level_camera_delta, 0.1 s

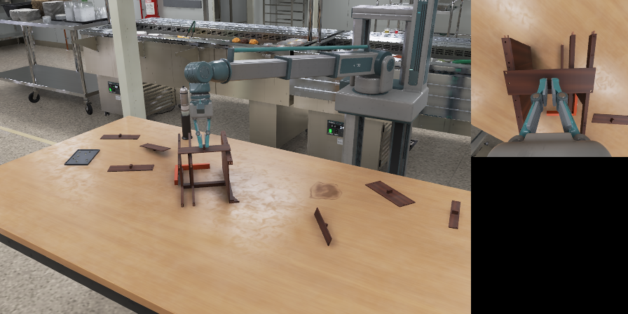R -120 578 1439, 3 97 -23, -99 1 -11, 7. Base. Camera 763, -1 40 92, 100 3 0

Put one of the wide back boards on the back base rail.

R500507500499500500493 B500500500
